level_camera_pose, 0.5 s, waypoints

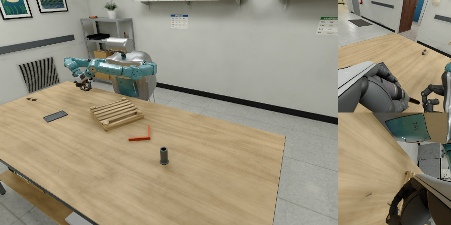R -691 649 1530, -4 80 -59, 96 20 21, 0, tips 18 39 106, 19 51 108, 6 45 63. L -649 546 1440, -21 71 67, 83 -23 50, 25, tips 19 -27 124, 24 -67 124, 6 -67 124. Base. Camera 761, -1 49 87, 100 2 0
R327662632496580441596520521000t500500500i500500500m500500500 L338636610479571567583477550025t500500500i500500500m500500500 B500500500

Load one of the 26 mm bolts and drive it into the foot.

Rt500504498i500496498m500499501 L336639613479571567583477550010t502469488i498516495m499516491
